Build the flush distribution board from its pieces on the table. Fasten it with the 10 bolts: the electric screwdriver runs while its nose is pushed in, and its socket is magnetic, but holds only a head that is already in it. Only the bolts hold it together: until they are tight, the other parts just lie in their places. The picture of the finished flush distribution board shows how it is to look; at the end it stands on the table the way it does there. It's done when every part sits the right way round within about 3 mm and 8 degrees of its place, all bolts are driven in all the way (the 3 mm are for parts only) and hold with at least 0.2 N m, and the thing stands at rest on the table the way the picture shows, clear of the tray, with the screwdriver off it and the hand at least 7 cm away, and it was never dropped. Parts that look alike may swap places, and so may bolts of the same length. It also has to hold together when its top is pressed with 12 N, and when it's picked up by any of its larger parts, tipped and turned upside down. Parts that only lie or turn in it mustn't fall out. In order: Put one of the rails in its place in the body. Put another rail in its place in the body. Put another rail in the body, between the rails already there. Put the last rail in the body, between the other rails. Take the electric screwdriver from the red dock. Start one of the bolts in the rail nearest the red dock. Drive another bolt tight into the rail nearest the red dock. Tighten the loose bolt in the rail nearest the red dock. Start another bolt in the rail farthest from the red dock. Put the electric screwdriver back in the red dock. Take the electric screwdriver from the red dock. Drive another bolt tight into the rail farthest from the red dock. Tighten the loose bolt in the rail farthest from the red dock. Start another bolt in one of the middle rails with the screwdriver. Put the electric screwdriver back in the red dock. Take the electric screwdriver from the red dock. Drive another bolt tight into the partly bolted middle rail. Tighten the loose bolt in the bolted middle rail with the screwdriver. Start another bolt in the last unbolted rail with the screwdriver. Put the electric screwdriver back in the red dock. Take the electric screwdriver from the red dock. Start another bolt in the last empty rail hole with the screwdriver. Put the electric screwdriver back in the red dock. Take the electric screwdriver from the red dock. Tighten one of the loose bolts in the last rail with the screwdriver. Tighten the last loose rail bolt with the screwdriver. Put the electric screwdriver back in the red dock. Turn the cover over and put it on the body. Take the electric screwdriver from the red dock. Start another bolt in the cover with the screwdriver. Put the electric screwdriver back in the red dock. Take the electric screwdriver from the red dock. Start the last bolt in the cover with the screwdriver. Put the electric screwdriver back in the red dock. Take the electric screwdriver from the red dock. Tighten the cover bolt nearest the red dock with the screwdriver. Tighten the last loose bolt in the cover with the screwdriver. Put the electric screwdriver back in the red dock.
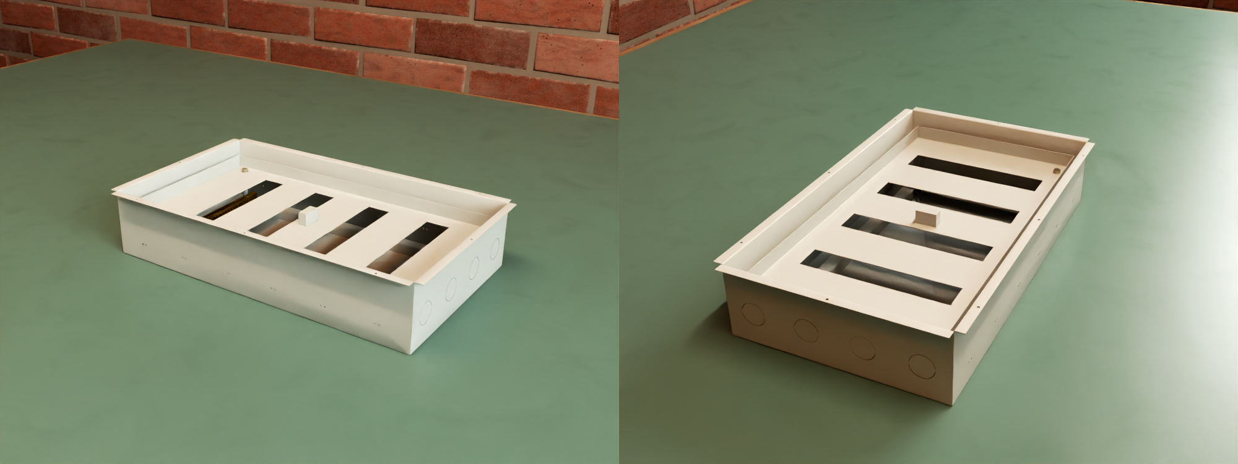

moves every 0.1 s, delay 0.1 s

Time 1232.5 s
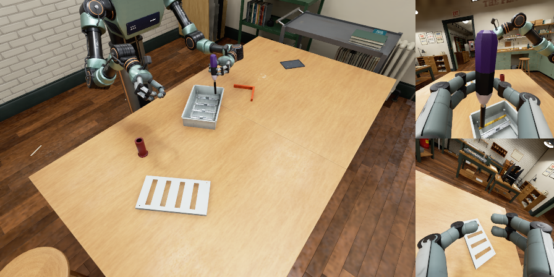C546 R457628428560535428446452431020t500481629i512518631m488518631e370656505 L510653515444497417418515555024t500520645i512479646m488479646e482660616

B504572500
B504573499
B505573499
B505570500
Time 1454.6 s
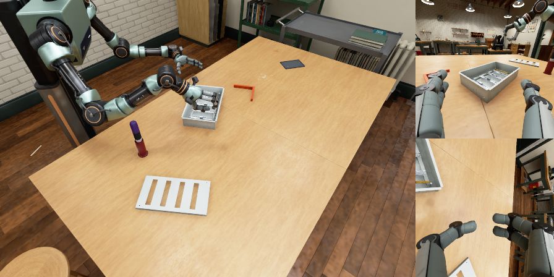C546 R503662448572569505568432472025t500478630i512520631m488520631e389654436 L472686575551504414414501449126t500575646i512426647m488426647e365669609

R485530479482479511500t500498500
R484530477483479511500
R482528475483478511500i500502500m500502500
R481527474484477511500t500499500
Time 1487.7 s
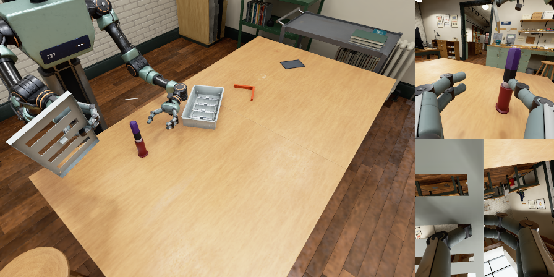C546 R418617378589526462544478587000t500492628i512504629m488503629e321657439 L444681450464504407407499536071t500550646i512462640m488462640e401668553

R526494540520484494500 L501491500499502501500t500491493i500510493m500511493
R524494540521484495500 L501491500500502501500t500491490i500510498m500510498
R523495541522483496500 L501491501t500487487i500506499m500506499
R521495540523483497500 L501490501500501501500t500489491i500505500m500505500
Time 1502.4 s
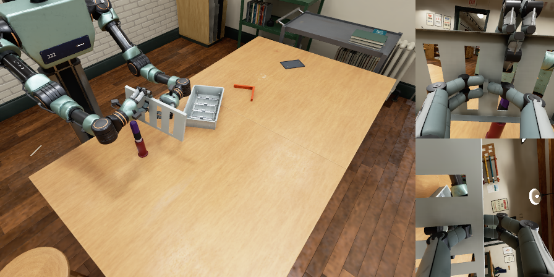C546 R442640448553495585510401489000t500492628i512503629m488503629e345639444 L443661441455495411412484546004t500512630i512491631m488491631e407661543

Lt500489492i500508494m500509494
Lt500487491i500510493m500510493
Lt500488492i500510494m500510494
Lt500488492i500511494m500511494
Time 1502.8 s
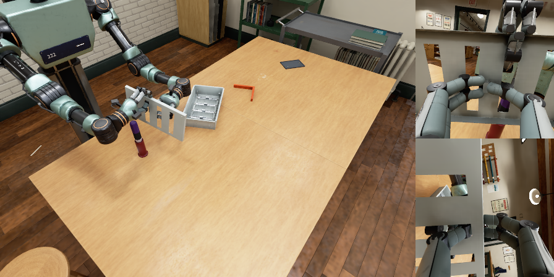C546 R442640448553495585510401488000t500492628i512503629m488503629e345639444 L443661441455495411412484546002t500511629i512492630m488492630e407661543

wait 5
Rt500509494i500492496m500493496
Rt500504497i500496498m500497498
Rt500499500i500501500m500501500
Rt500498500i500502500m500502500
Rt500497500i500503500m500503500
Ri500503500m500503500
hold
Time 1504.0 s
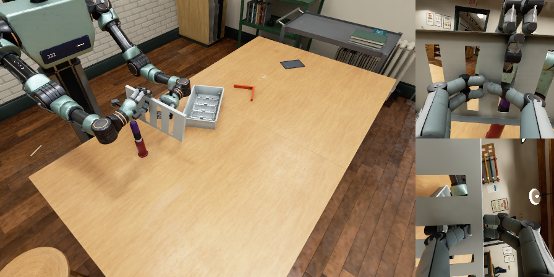C546 R442640448553495585510401488000t500489628i512505629m488505629e345639444 L443661441455495411412484546002t500511629i512492630m488492630e407661543

hold
Rt500498500i500501500m500502500
Rt500491501i500509501m500510501
Rt500489501i500509501m500510501
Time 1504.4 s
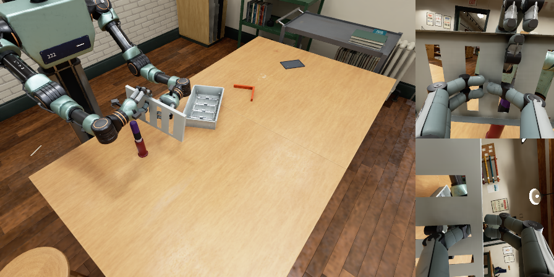C546 R442640448553496585510401489004t500487628i512508629m488508629e345639444 L443661441455496411412484546002t500511629i512492630m488492630e407661543

Rt500489501i500508501
Rm500504501
Rt500496500i500502500
Rt500496501i500503500m500503500 Li500511493
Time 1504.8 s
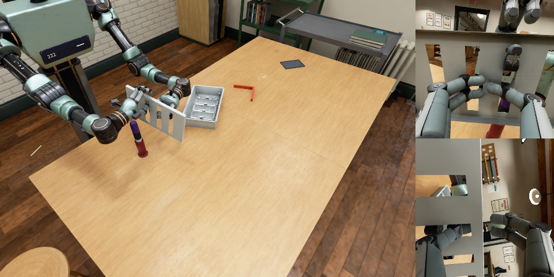C546 R442640448553496585510401489024t500476629i512517630m488517630e345639444 L443661441455495411412484546002t500511629i512492630m488492630e407661543

Rt500492501i500507500m500507500
Rt500492501m500507500 Lt500488493
Ri500505500
hold
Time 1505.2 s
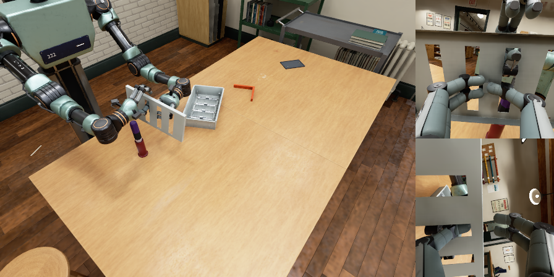C546 R442640448553496585510401489037t500468630i512522630m488523630e345639444 L444661441455495411412484546002t500511629i512492630m488492630e407661543

Rt500500501
Rt500501500 Li500512493
Rt500503500
Rt500503500
Rt500503500
Rt500499500i500504500m500504500
Rt500498500
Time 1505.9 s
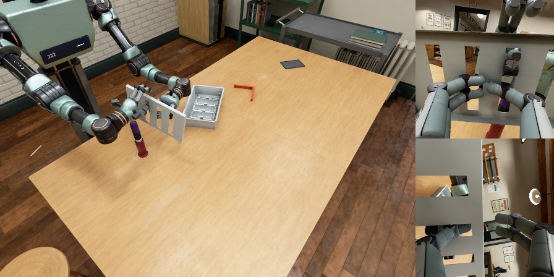C546 R441640448553496585510401489037t500470630i512524630m488524631e345639444 L444661441455495411412484546002t500511629i512492630m488492630e407661543

Rt500497500
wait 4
Rt500500501 Li500512492
hold
hold
Rt500501500
hold
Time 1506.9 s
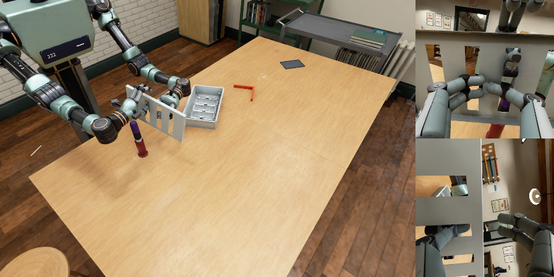C546 R442640448553496585510401489043t500468631i512528631m488528631e345639444 L444661441454495411412484546002t500511629i512492630m488492630e407661543

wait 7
Rt500501499
Lm500512493
hold
R498499501
R497499499
R496499497t500499500
R494499494
R492499491
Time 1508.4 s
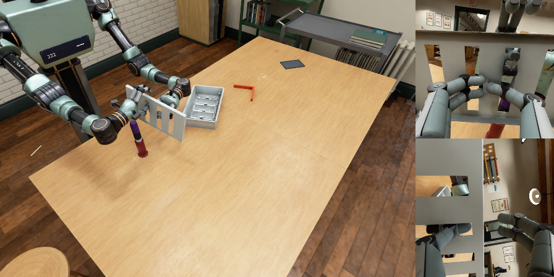C546 R441640447553496585510401489042t500469630i512528631m488528631e345639444 L444661441455495411412484546002t500511629i512492630m488492630e407661543

R489499487
R487499484
R488499485t500502500
R490499488
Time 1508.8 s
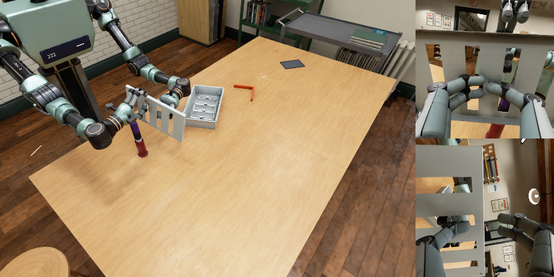C546 R437641441553496585510401489042t500469630i512528631m488528631e343638440 L443661441454495411412484546002t500511629i512492630m488492630e407661543

R492499493
Rt500501499
hold
hold
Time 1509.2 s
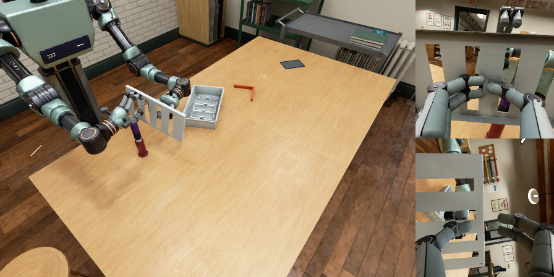C546 R435641437553495585510401489040t500471629i512528631m488528631e342637438 L443661441455495411412484546002t500511629i512492630m488492630e407661543

hold
hold
hold
hold
hold
hold
Lt500489494
hold
hold
hold
hold
hold
hold
hold
hold
hold
hold
hold
hold
hold
hold
hold
hold
hold
hold
hold
hold
hold
hold
hold
hold
hold
hold
hold
hold
hold
hold
hold
Lm500512492
hold
hold
hold
hold
hold
hold
hold
Li500512491
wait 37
L499498501
L502498503502500498500
L505498506504501496500
L510498509506501494500
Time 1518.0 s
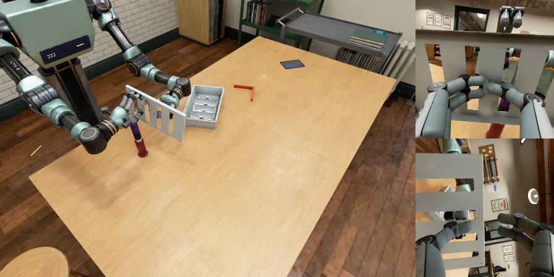C546 R435641437553495585510401489040t500471629i512528631m488528631e342637438 L444661441454497411412485545002t500511629i512492630m488492630e407661543

L515500513509502491500
L519501517511503487500
L522503521513504483500
L524506524514504480500
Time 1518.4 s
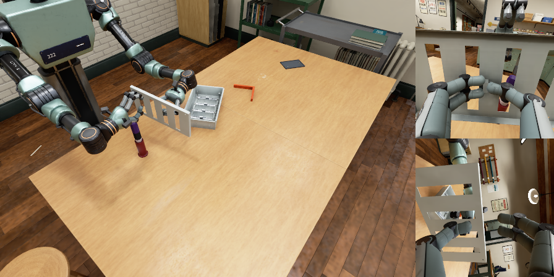C546 R435641437553495585510401489040t500471629i512528631m488528631e342637438 L451662446453515413412491547002t500511629i512492630m488492630e413657545

L526508526515505478500
L526510528515506476500
R498498501 L525512529514508476500
L524514530513509476500
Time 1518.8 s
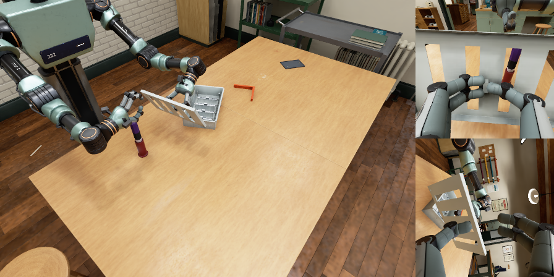C546 R435641437553496585510401489040t500471629i512528631m488528631e342637438 L462668457457548423416509553002t500511629i512492630m488492630e421650546

L523514531512510477500t500489494
L521515533512512477500
L520515534512514478500
L519515535512516479500
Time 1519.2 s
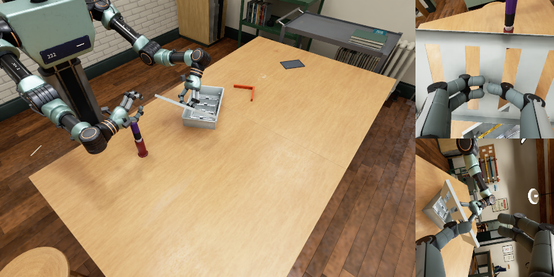C546 R435641437553496585510401489040t500471629i512528631m488528631e342637438 L474676471468574441432525569002t500512629i512492630m488492630e424647548

L518516535512517481500
L516516536512518483500i500512492
L516516538512519483500
L515515539512521485500
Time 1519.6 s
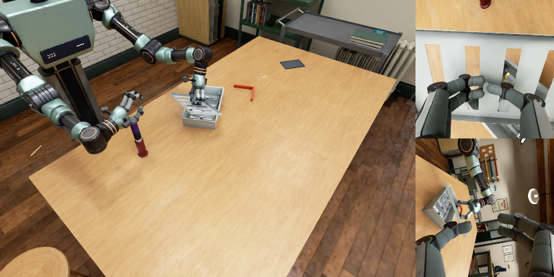C546 R435641437553496585510401489040t500471629i512528631m488528631e342637438 L483684487480590462460528587002t500512629i512492630m488492630e426646550

L513515539512522487500
L511516536511521489500
L510516534511520490500
L507514527509517493500
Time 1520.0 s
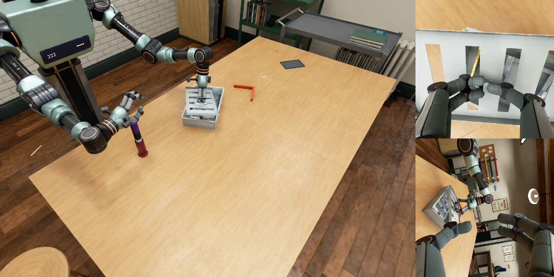C546 R435641437553496585510401489040t500471629i512528631m488528631e342637438 L490692505491598483495516599002t500512629i512492630m488493630e426648554

L504514522507514495500
L503512516505510496500
L502508511504506497500
L500505506502503499500
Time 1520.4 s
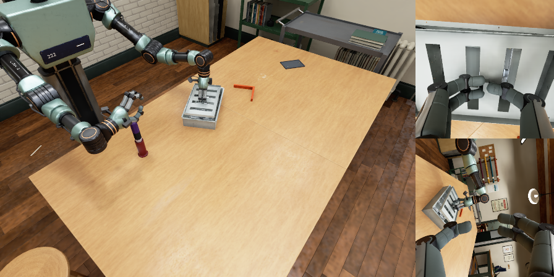C546 R435641437553496585510401489040t500471629i512528631m488528631e342637438 L493699515497600495518505598002t500512629i512492630m488493630e425650557

L498503502
L498500500
hold
hold
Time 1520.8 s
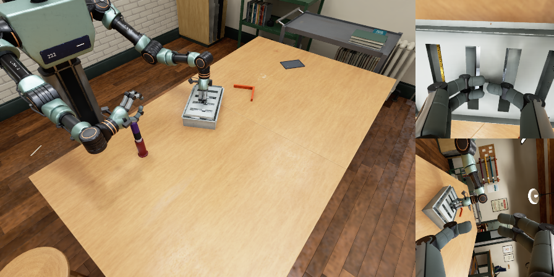C546 R435641437553496585510401489040t500471629i512528631m488528631e342637438 L493701516498600497520503598002t500512629i512492630m488493630e424651557

hold
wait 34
L498500500500500499500
L498502500
L498504500
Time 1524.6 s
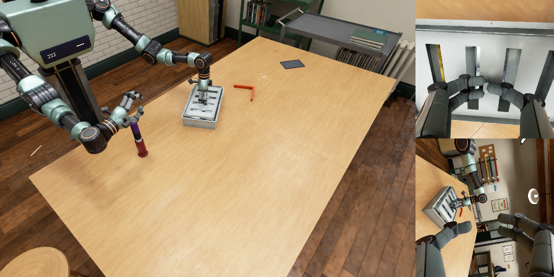C546 R435641437553496585510401489040t500471629i512528631m488528631e342637438 L493702516499600497520503598002t500512629i512492630m488493630e424651557

L499504500
L498504500
L498503500
L498503500
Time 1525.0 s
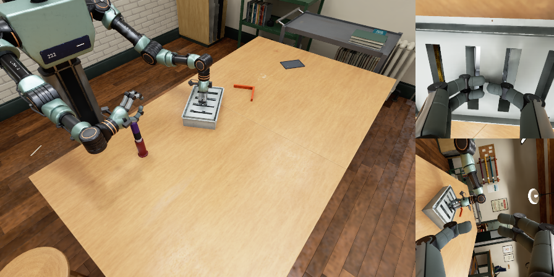C546 R435641437553496585510401489040t500471629i512528631m488528631e342637438 L493704516499600497520503598002t500512629i512492630m488493630e424651557

L499503500
L498504501
L498503501
L498503500
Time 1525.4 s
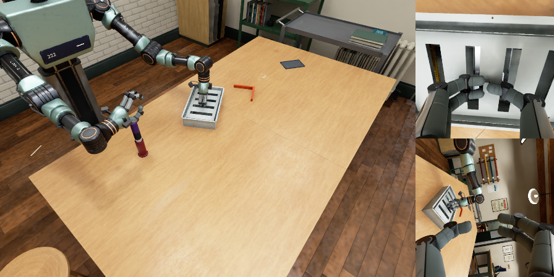C546 R435641437553496585510401489040t500471629i512528631m488528631e342637438 L493707516499600497520503598002t500512629i512492630m488493630e423651557

L499501500
hold
hold
hold
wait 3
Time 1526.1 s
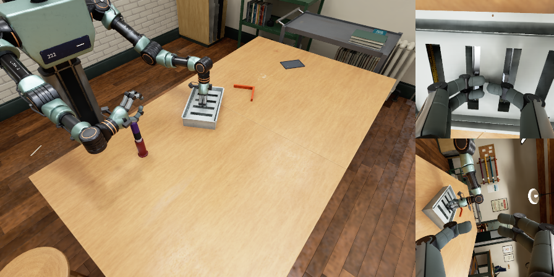C546 R435641437553496585510401489040t500471629i512528631m488528631e342637438 L493708516499600497520503598002t500512629i512492630m488493630e423652557

hold
Li500511493
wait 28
L498499500500500499500t500488493
L497500501
L497500501
L498499501501499499500
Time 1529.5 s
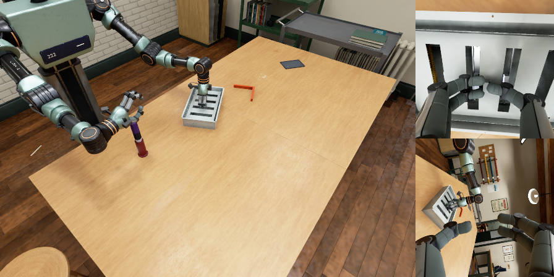C546 R435641437553496585510401489040t500471629i512528631m488528631e342637438 L493708516499600497520503598002t500512629i512492630m488492630e423652557

L498499501
hold
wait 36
L499499501
hold
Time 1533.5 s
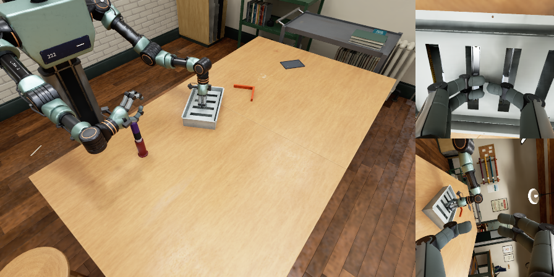C546 R435641437553496585510401489040t500471629i512528631m488528631e342637438 L493709517500600498520502598002t500512629i512492630m488492630e422653557

hold
L499499500t500492496i500507496m500508495
Lt500498499i500502499m500502499
Lt500501500i500499500m500499500
Lt500503500i500497500m500497500
Lt500503500i500497500m500497500
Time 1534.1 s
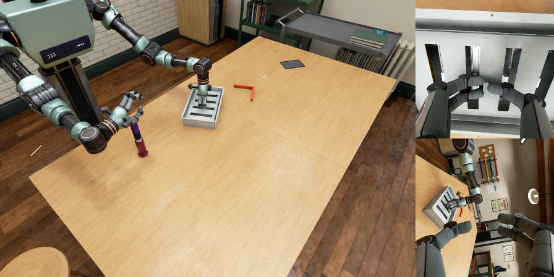C546 R435641437553496585510401489040t500471629i512528631m488528631e342637438 L493709517500600498520502598004t500513630i512491631m488491631e422653557

hold
hold
Lt500499500i500498500m500498500
Lt500503500i500494500m500494500
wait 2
